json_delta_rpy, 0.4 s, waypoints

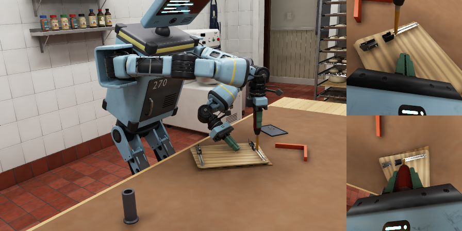R 565 43 905, 0 0 -100, 69 -72 0, 30. L 484 7 790, 78 -1 -62, -1 -100 1, 2. Base. Camera 1174 -1157 1352, -64 71 -29, 75 65 -6

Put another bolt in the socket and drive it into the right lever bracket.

{"right": {"position": {"x": 1.0, "y": 0.0, "z": 13.7}, "rotation": {"roll": 0.3, "pitch": 0.2, "yaw": 0.0}, "grip": 0.00}, "left": {"position": {"x": -0.1, "y": 0.9, "z": -7.8}, "rotation": {"roll": -0.1, "pitch": 1.4, "yaw": 0.5}, "grip": 0.00}, "base": {"forward": -0.1, "left": 0.4, "turn_left": 0.0}}
